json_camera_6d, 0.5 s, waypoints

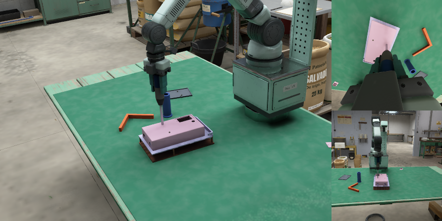R -26 -83 1481, 8 89 46, -79 -23 57, 35. Camera 854, -8 -88 -46
{"arm": {"position": [-0.026, -0.083, 1.481], "rotation": [-0.614, 0.403, -0.679, -0.786, -0.228, 0.575], "gripper": 0.035}}

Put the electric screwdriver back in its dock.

{"arm": {"position": [-0.025, -0.079, 1.483], "rotation": [-0.613, 0.403, -0.679, -0.786, -0.228, 0.575], "gripper": 0.025}}
